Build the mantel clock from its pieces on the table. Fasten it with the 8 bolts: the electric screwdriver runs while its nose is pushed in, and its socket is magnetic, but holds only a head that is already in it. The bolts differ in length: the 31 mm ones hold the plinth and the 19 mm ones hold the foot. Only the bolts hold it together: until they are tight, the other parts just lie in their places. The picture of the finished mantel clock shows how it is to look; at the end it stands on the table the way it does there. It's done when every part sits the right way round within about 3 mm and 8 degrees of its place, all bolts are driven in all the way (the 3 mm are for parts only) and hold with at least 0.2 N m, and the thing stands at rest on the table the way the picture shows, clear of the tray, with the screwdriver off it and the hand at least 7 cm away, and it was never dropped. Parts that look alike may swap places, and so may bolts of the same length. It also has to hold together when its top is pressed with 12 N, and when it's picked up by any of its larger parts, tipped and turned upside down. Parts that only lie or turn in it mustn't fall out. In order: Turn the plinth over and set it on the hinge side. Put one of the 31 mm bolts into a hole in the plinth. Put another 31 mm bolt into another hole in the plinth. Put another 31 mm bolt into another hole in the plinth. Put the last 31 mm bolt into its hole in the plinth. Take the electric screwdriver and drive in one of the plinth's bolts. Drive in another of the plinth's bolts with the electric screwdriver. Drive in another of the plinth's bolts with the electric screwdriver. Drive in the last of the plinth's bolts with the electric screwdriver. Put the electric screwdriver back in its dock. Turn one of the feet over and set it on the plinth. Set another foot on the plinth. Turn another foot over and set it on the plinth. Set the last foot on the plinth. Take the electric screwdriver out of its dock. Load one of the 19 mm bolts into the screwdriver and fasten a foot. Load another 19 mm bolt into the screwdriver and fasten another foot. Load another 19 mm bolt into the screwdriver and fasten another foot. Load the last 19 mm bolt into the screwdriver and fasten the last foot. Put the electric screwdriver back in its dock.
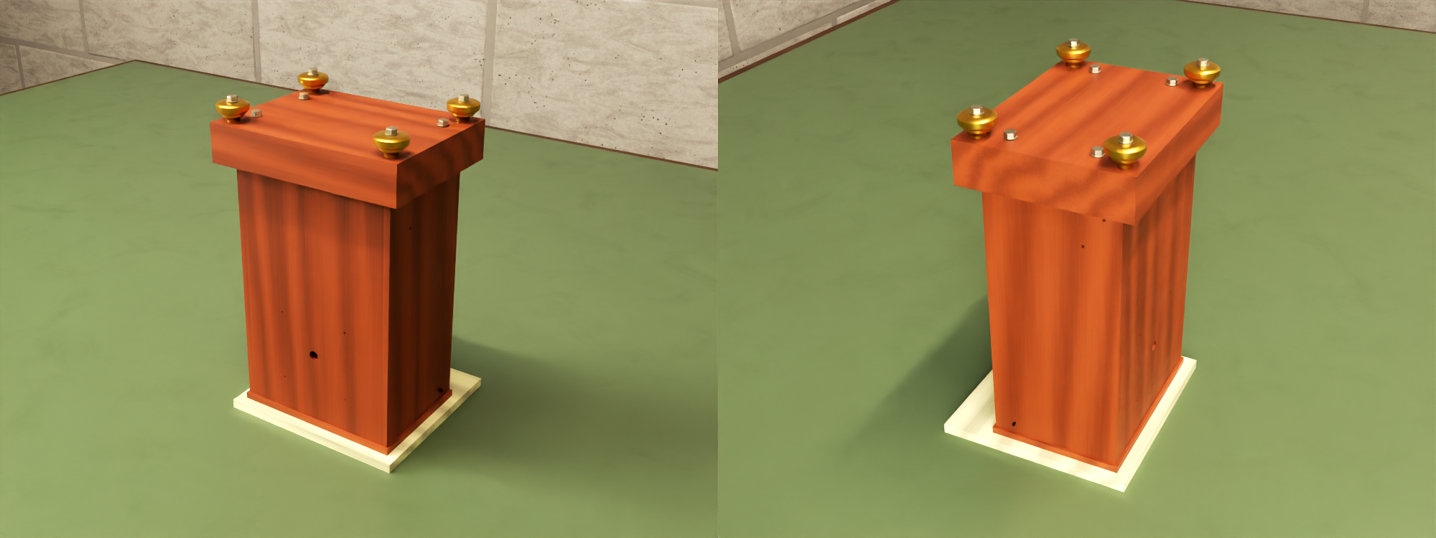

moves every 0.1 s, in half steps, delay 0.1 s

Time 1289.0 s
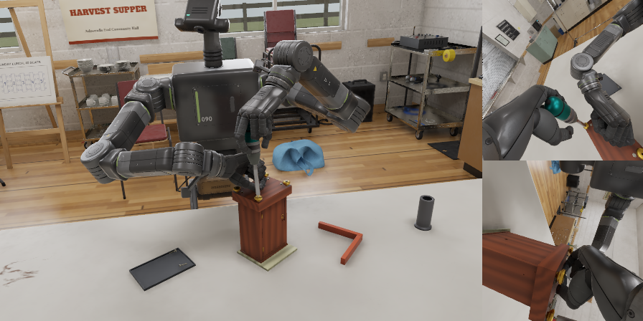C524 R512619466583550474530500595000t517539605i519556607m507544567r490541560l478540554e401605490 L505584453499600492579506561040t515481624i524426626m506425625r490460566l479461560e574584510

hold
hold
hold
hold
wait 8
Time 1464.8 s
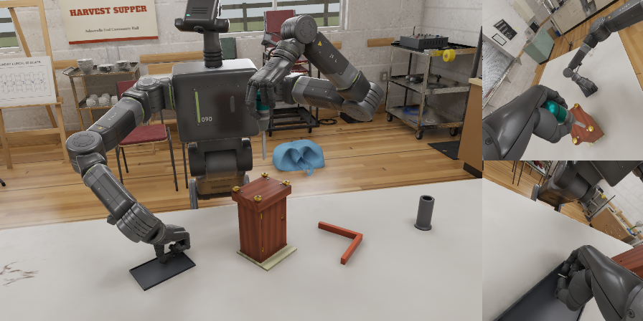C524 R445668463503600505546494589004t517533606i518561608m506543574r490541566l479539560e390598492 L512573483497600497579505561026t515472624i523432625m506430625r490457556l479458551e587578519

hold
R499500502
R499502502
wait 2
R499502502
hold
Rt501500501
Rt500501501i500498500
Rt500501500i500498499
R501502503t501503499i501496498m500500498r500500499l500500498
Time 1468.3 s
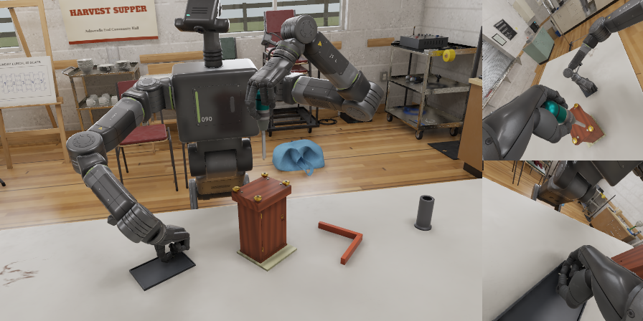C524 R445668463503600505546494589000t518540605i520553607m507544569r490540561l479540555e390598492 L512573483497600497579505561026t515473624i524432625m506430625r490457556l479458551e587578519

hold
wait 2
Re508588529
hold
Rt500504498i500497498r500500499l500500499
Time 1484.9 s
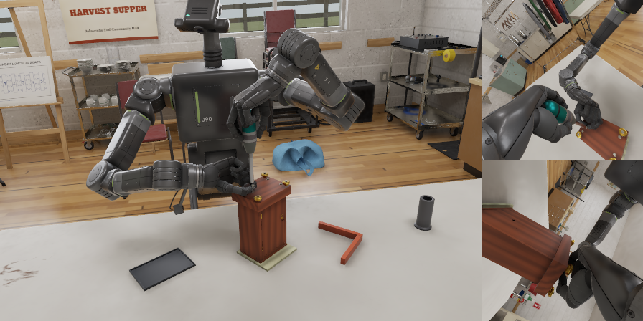C524 R504617460587519455546500589000t517540606i519553608m507545563r490543556l478542551e395626504 L503580461496600499599504516027t515473624i523432625m506430626r490457556l479458551e568581507

L504502505
L503502504
L501500503
L501500503
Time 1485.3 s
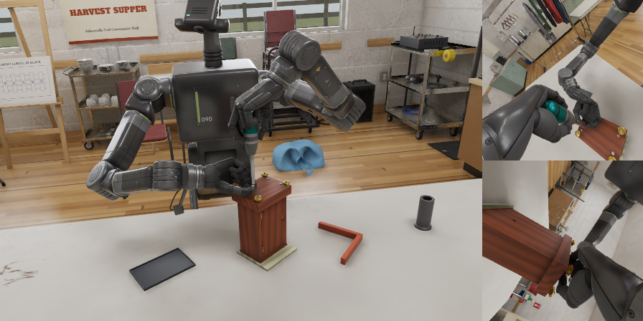C524 R504617460587520455546500589000t517540606i519553608m507545563r490543556l478542551e395626504 L503581461496600499599504516027t515473624i523432625m506430626r490457556l479458551e569581507

L501500503
hold
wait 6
Lt500485496
hold
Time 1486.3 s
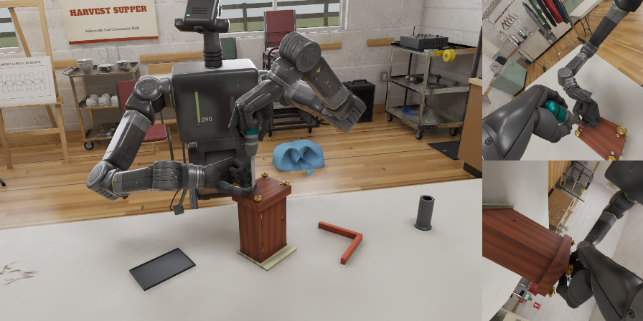C524 R504617460587520455546500589000t517540606i519553608m507545563r490543556l478542551e395626504 L503581461496600499599504516027t515473624i523432625m506430626r490457556l479458551e569582507

hold
hold
hold
Lm500509497
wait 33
L497498501
L496500503
L496500503m501509497
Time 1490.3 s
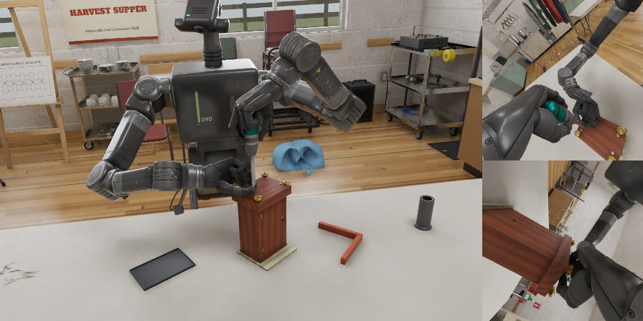C524 R504617460587520455546500589000t517540606i519553608m507545563r490543556l478542551e395626504 L503581461496600499599504516027t515473624i523432625m506430626r490457556l479458551e569582507

Lt500486496
hold
L501498503
hold
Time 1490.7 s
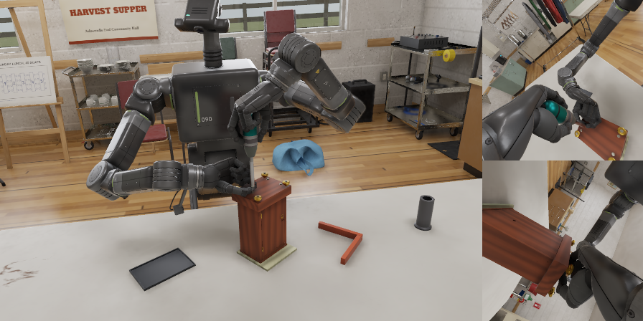C524 R504617460587520455546500589000t517540606i519553608m507545563r490543556l478542551e395626504 L503582461496600499599504516027t515473624i523432625m507430626r490457556l479458551e569582507

hold
L499498502
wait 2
L500498504
hold
L501500503m499509497
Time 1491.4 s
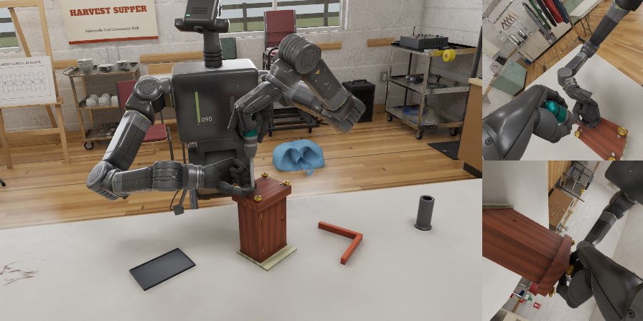C524 R504617460587520455546500589000t518540606i519553608m507545563r490543556l478542551e395626504 L503582461496600499599504516027t515473624i523432625m507430626r490457556l479458551e569583507

hold
L499496502
hold
Ri501493496
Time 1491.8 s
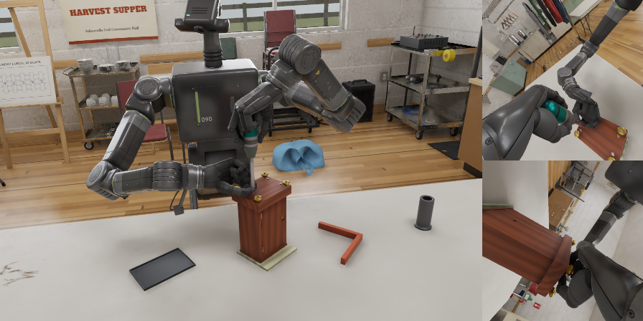C524 R504617460587520455546500589000t518540606i519553608m507545563r490543556l478542551e395626504 L503583461496600499599504516027t515473624i523432625m506430626r490457556l479458551e569583507

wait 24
Rt500505497
hold
hold
Lt501486496
hold
hold
hold
hold
hold
hold
hold
hold
hold
hold
hold
hold
hold
hold
hold
Ri501494495
L501496503500492500500
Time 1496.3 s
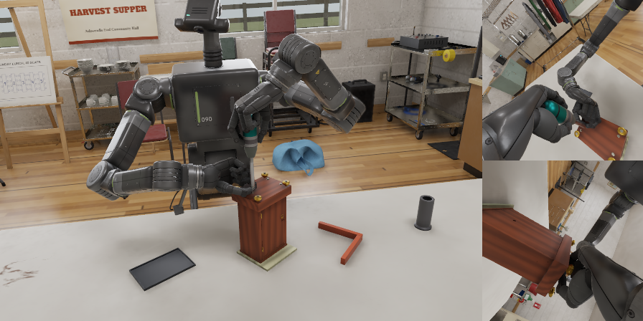C524 R504617460587520455546500589000t518540606i519552608m507545563r490543556l478542551e395626504 L503582461496600499599504516027t515473624i523432625m506430626r490457556l479458551e569583507

L499496502500478500500
L498496504500470500500
L498496504499468502500
Rt499505498 L499496502499468502500
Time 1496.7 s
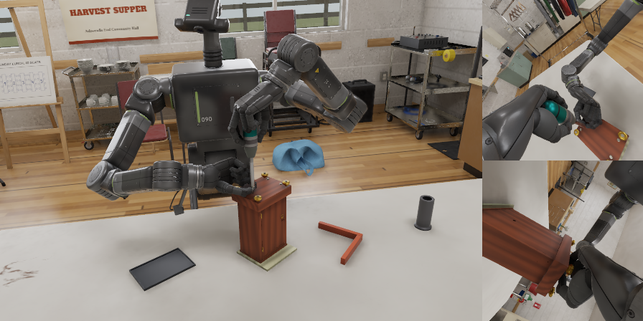C524 R504617460587519455546500589000t518540606i519552608m507545563r490543556l478542551e395626504 L503582461496600499596504529027t515473624i523432625m506430626r490457556l479458551e571583508

L499498502500466500500
L499498502500468500500
L499496502498468499500
L499496502498468499500
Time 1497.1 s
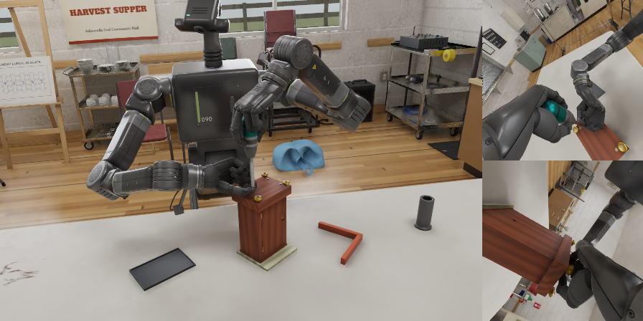C524 R504617460587520455546500589000t517540606i519553608m507545563r490543556l478542551e395626504 L503582461496600498586505552027t515473624i523432625m506430626r490457556l479458551e574583510

L498496504500466500500t500486496
Rt500503499i501495497m500500501r500500501l501500501 L498496504500468500500
Rm500500502r500499502l501499502 L499496502500468500500
Rm500499503 L499496502500468500500
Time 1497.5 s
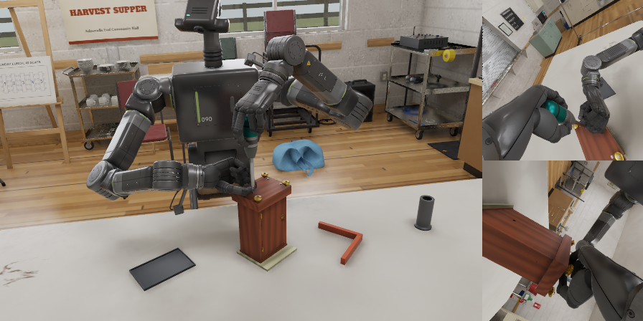C524 R504617460587519455546500589000t517540606i519553608m507545563r490543556l478542551e395626504 L503583461496600497571505571027t515473624i523432625m506430626r490457556l479458551e575582511

Rr500499502l500499502 L499496502498468499500
Ri501495496l500500501 L499496502498468499500
Rt501504498i502494496r500501500 L497496501500468500500
Rt501505497m500501499r500501499l500501499 L497494501501476498500
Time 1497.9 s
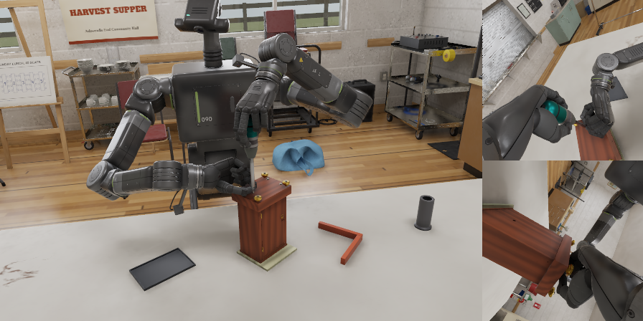C524 R504617460587520455546500589000t517540606i519553608m507544566r490542559l478540553e395626504 L503583461497600496551505586027t515473624i523432625m506430626r490457556l479458551e575580511

Ri501493495m500501498r500501498 Li500506498
Rl500501498 L501496503500506500500
Rm500500498r500500498 L503496504500524500500
L503496504500534500500
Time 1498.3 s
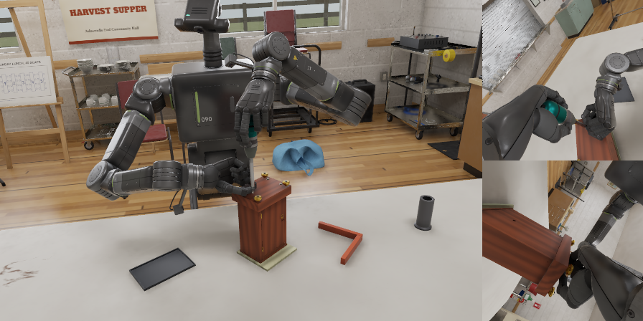C524 R504617460587520455546500589000t517540606i519552608m507545564r490543557l478541552e395626504 L502582461498600496544504590027t515473624i524432625m506430626r490457556l479458551e574579510

L501496503500538500500
L501496503500538500500
L501496503499538502500
L500496504499536502500
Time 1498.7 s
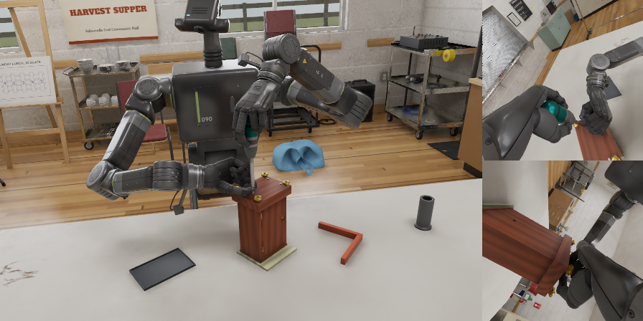C524 R504617460587520455546500589000t517540606i519552608m507545563r490543556l478542551e395626504 L503583461497600497566504575027t515473624i524432625m506430626r490457556l479458551e575581511

L500496504500536500500e498500499
L499496502500528500500
hold
L500498504
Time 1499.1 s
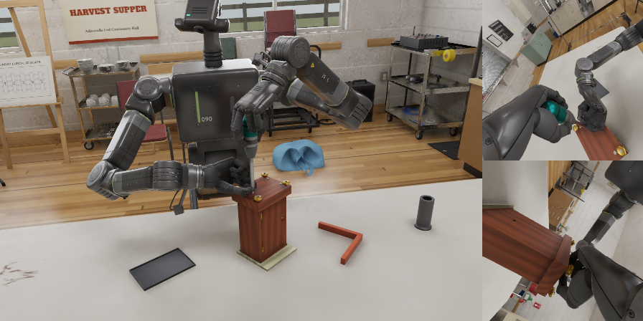C524 R504617460587520455546500589000t517540606i519552608m507545563r490543556l478542551e395626504 L503583461496600498583504556027t515473624i524432625m506430625r490457556l479458551e575582510

L500498504
hold
Ri501494496 L499500502
hold
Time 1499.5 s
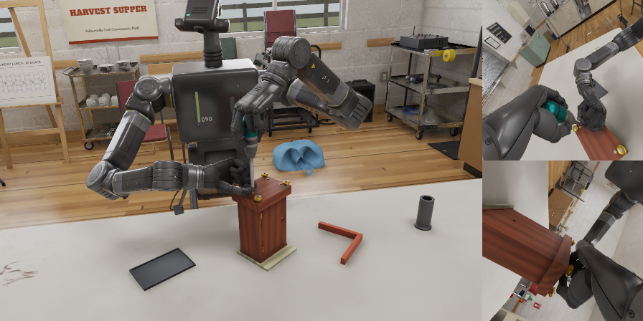C524 R504617460587520455546500589000t517540606i519552608m507545563r490543556l478542551e395626504 L503583461496600498583505555027t515473624i524432625m506430625r490457556l479458551e575583511

hold
L501500503
hold
hold
hold
Lt501485496
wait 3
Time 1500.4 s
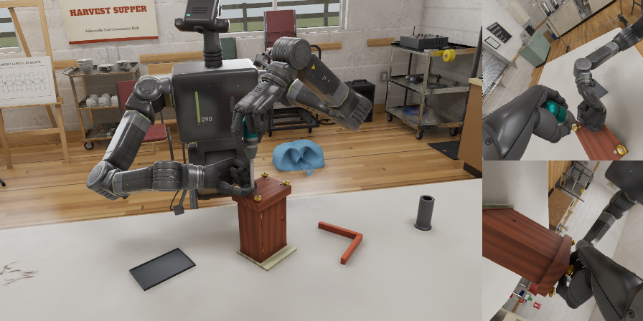C524 R504617460587519455546500589000t518540606i519552608m507545563r490543556l478542551e395626504 L503583461496600498583505555027t515473624i524432625m506430625r490457556l479458551e575583511

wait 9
Li498505499
hold
Li499505499
hold
hold
hold
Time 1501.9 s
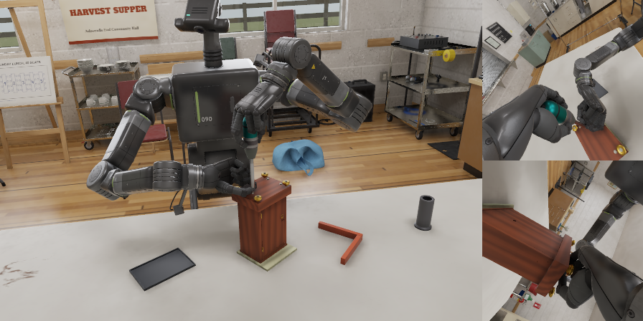C524 R504617460587519455546500589000t518540606i519553608m507545563r490543556l478542551e395626504 L503583461496600498583505555027t515473624i523432625m506430625r490457556l479458551e575583511

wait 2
Rt500505498i501495496
Rt500504499i501496497
hold
Rt500503499m500500501
Rr500500501l501500501
Rm500500502
Rt500502499i501496498r500500502l501499502
Rm500500502
Rr500499501 L499496502
Ri500497498r500499501l500500501 L499494502
Rm500500501 L499488502
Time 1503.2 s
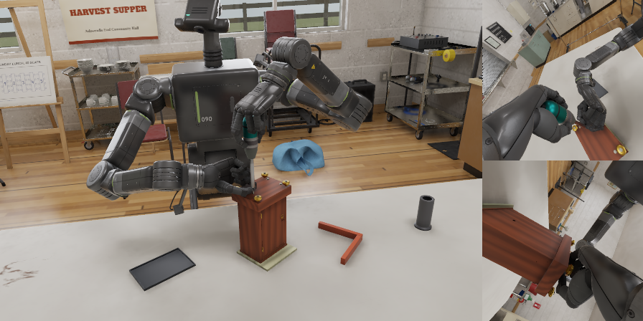C524 R504617460587519455546500589000t518540606i519552608m507544566r490542559l479541553e395626504 L503583461496600498583504555027t515473624i523432625m506430625r490457556l479458551e575583511

L498482504
L498476504
L498476504
L499478502
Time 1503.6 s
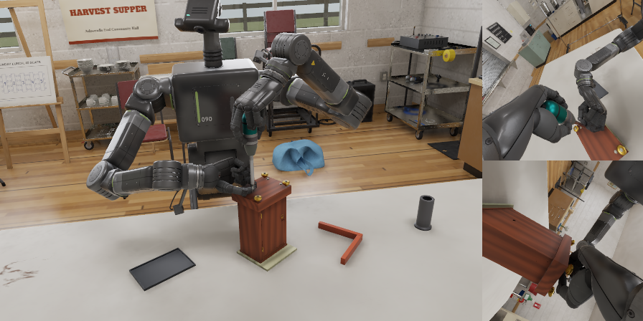C524 R504616460587519455546500589000t517540606i519553608m507544566r490542559l478541554e395626504 L503580461496600498583505555027t515473624i523432625m506430625r490457556l479458551e574581510

L501480503
Rt500502499 L501484503
L501488503
hold
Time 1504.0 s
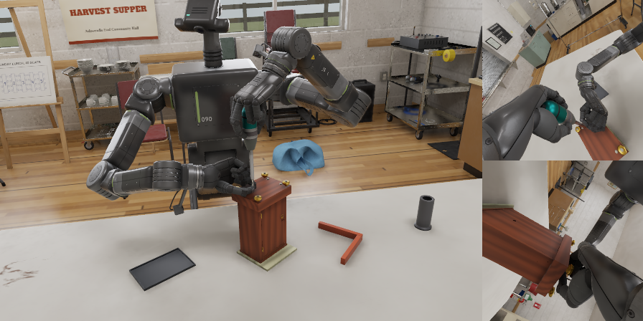C524 R504617460587520455546500589000t517541606i519551607m507544566r490542559l478541554e395626504 L503577461496600498583505555027t515473624i523432625m506430625r490457556l479458551e574579510

hold
hold
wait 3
L499496502
hold
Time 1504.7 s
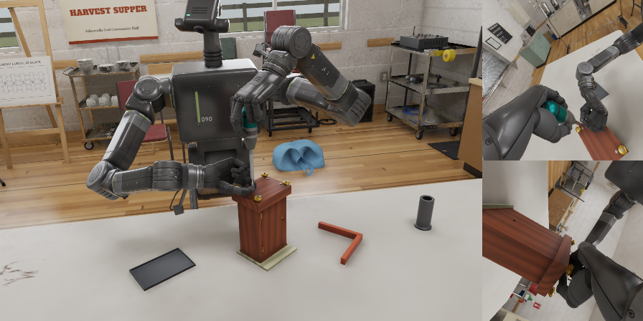C524 R504617460587520455546500589000t517541606i519551607m507544566r490542559l478541554e395626504 L503577461496600498583505555027t515473624i523432625m506430625r490457556l479458551e574579510

hold
hold
hold
hold
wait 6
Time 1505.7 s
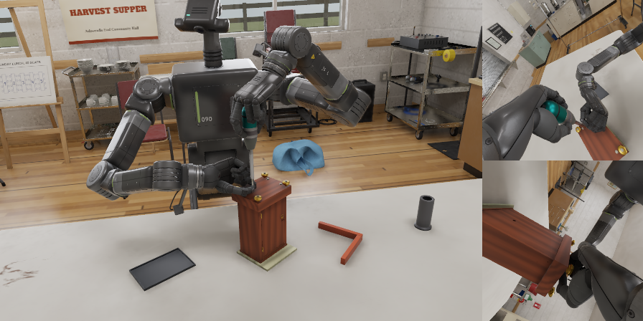C524 R504617460587520455546500589000t517541606i519551607m507544566r490542559l478541554e395626504 L503577461496600498583505555027t515473624i523432625m506430625r490457556l479458551e573579509

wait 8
Lt500485496
hold
hold
hold
hold
hold
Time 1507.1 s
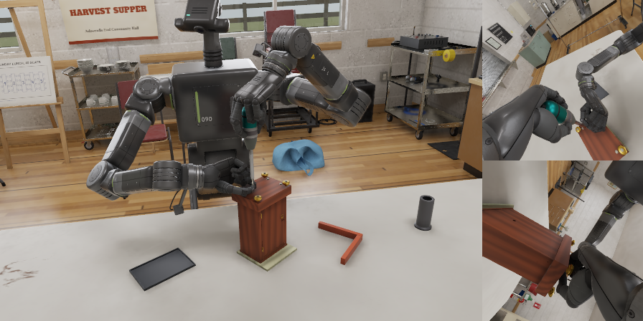C524 R504617460587520455546500589000t517541606i519551607m507544566r490542559l478541554e395626504 L503577461496600498583505555027t515473624i523432625m506430625r490457556l479458551e574579509

hold
hold
hold
hold
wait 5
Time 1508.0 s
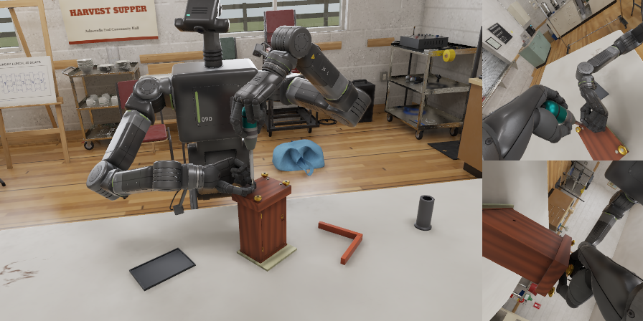C524 R504617460587520455546500589000t517541606i519551607m507544566r490542559l478541554e395626504 L503577461496600498583505555027t515473624i523432625m506430625r490457556l479458551e573579509

hold
hold
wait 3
R496494503
R493488505
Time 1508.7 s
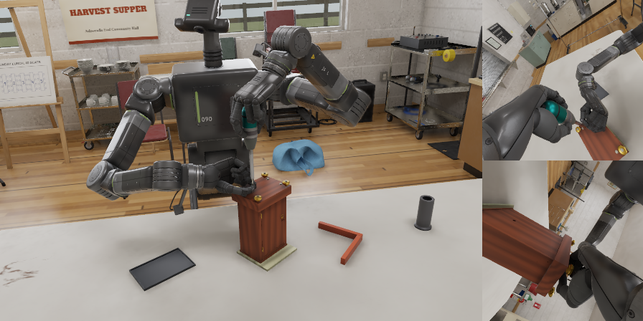C524 R504617460587520455546500589000t517541606i519551607m507544566r490542559l478541554e395626504 L503577461496600498583505555027t515473624i523432625m506430625r490457556l479458551e573579509

R481480511503504504500
R469474516504508506500
R475478523507512508500
R493486530510516512500m499500501
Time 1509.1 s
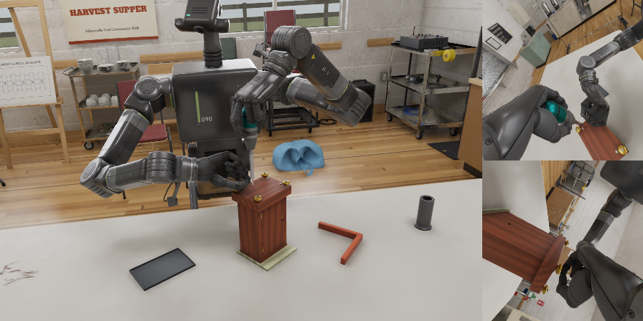C524 R499612462583524451551499586000t517541606i519551607m507544566r490542559l478541554e388623505 L503577461496600498583505555027t515473624i523432625m506430625r490457556l479458551e574579509

R531494536513522518500t500501499i500501500m499500502r500500502l500500501
R562498536517528524500t500501500r500500503
R575502534517530524500t500497501i499505501m500498505r500500504l501498504 L503494504
R573504528514526521500t500496501r500500503 L501490503
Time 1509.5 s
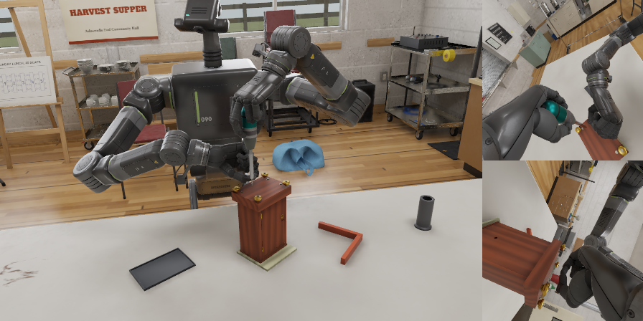C524 R507613468570540441565499576000t517541606i519552607m506544568r490542561l478541555e389617501 L503577461496600498583504555027t515473624i523432625m506430625r490457556l479458551e573579509

R556510522511520514500m500499504 L493484505
R531516514505512507500t500498500m500500502r500500502l500500502 L480478508500498500500
R511516505m500501502 L463484515500494500500
R501512503r500499501 L447498520500492500500
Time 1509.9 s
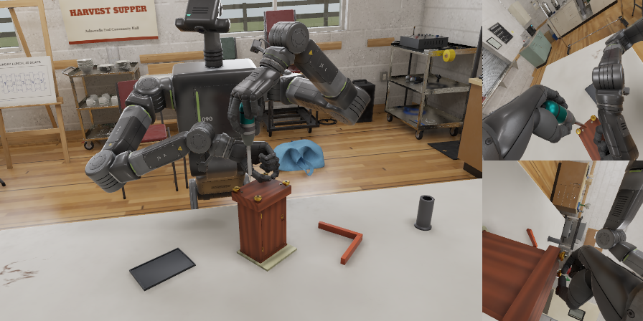C524 R517616471558550436574501568000t517537607i519556608m506543573r490541564l479539558e400614495 L500574462496600498582505556027t515473624i523432625m506430625r490457556l479458551e572577509

Rr500499501l500500501 L452512518502492501500
R499500502 L472518510
L491518504500498500500
L498512504
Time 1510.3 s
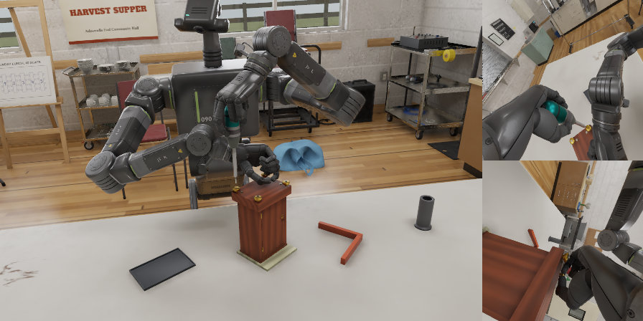C524 R517618471558550436574501568000t517537606i518557608m506543574r490540566l479539559e400615495 L492578464496600499580504560027t515473624i523432625m506430625r490457556l479458551e569578507

hold
L501498503
hold
hold
hold
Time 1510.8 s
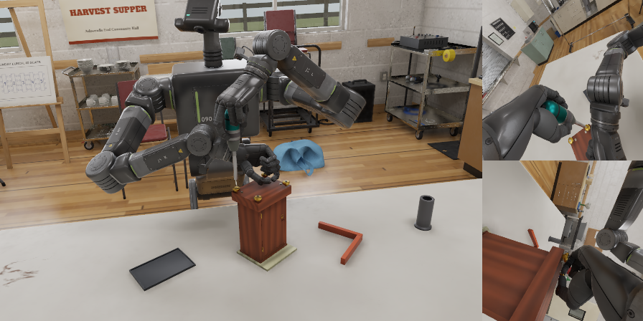C524 R517618471558550436574501568000t517537606i518557608m506543574r490540566l479539560e400615495 L492579465496600499580504560027t515473624i523432625m506430625r490457556l479458551e569579507

hold
hold
hold
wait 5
Lm501510496
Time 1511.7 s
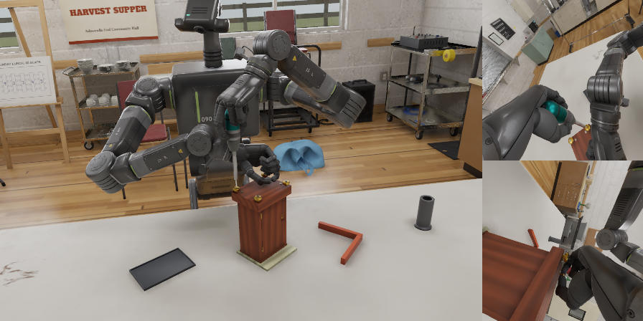C524 R517618471558550436574501568000t517537606i518557608m506543574r490540566l479539560e400615495 L492579464496600499580504560027t515473624i523432625m506430625r490457556l479458551e569579507

hold
Li499505499
Lm499509497
hold
